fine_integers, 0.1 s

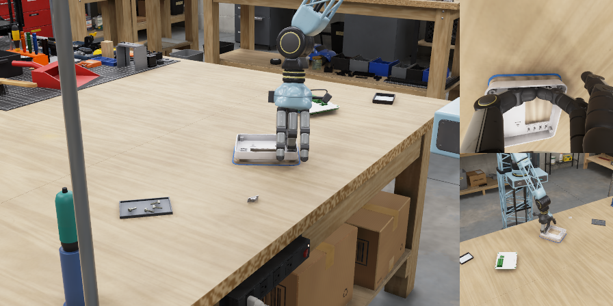R 639 -26 25, -10 18 -98, -58 79 21, 0, tips 0 -11 158, 30 94 176, 0 9 161, -30 95 176. Camera -187 1253 602, 59 -72 -36, -78 -63 -1
63885,-2620,2519,9575,-29367,-3209,0,0,-1128,15816,3034,9413,17635,0,927,16071,-3034,9477,17635

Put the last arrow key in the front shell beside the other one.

63942,-2442,2397,9733,-29745,-2189,0,0,-815,15571,3034,9400,17639,0,236,15692,-3034,9507,17621
